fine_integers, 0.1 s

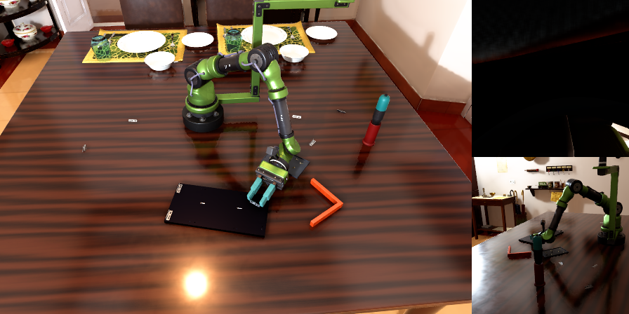R 465 160 37, 75 -61 -25, 63 78 0, 35. Camera 1111 41 865, -71 6 -70, 9 100 0
46545,16000,3718,6192,17485,-4785,3461

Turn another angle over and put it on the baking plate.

46382,16012,3449,6189,17480,-4790,2174
